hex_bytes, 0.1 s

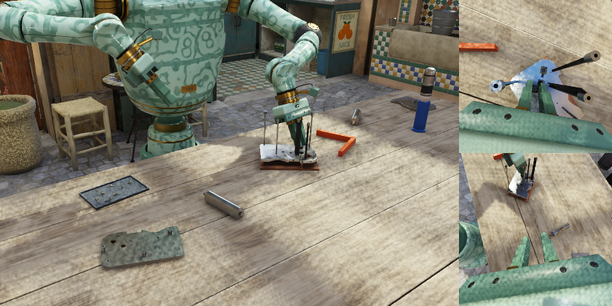R -149 327 1030, 64 77 -1, 39 -34 -85, 24. L 210 496 1151, 29 91 -30, -72 0 -69, 14. Base. Camera 553, 0 42 91, 100 0 0

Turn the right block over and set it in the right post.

800800800800800800C827EF7F981C800800800FF6800800800
